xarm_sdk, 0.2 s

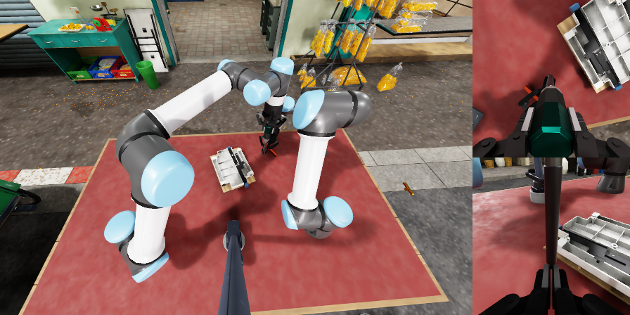R 457 -209 106, -81 47 -36, 50 87 0, 2. L 438 -195 307, -3 0 -100, 26 97 -1, 33. Camera -89 -5 852, 56 -4 -83, -6 -100 0
right.set_servo_cartesian([457.3, -208.5, 105.6, 179.8, -69.1, 150.1])
right.set_gripper_position(16)
left.set_servo_cartesian([438.3, -194.5, 306.8, -179.4, -1.9, 165.1])
left.set_gripper_position(329)

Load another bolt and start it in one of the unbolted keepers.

right.set_servo_cartesian([457.5, -208.6, 106.0, 179.8, -69.2, 150.1])
right.set_gripper_position(0)
left.set_servo_cartesian([438.3, -194.6, 306.7, -179.4, -1.9, 174.1])
left.set_gripper_position(3)
